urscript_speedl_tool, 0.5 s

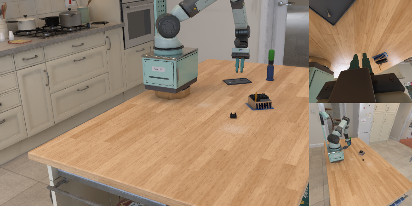R 447 533 1961, -16 86 -49, 94 -1 -33, 14. Camera 642, -1 34 94, 100 4 0

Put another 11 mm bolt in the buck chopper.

speedl(in_tool([0.149, -0.103, -0.005, 0.04, 0.59, 0.12]), a=5)
rq_move(216)
